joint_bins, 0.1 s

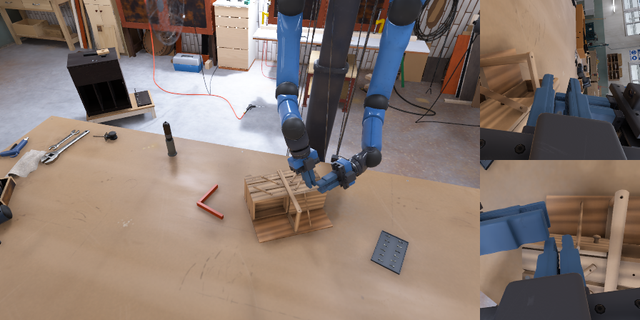R joints -12 31 74 21 -91 -25, 637 -17 191, 14 40 -91, 65 -72 -22, 7. L joints -5 12 77 74 -44 -11, 652 21 199, 67 -71 -21, -14 -40 90, 17. Torso joints 735. Base. Camera 1398 -59 948, -72 -21 -67, -27 96 -1

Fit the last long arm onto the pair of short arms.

128 128 128 128 128 128 23 130 125 133 127 125 130 47 128 128 128 128
